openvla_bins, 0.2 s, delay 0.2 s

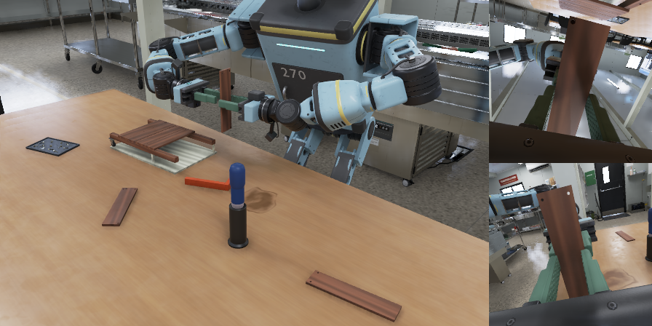R -78 -188 1283, 81 26 -52, -58 36 -73, 30. L -45 -174 1264, -81 -25 53, -58 36 -73, 42. Base. Camera 619, 0 -90 -44

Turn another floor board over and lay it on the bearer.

130 129 127 128 128 128 70 128 128 128 128 128 128 81 128 128 128
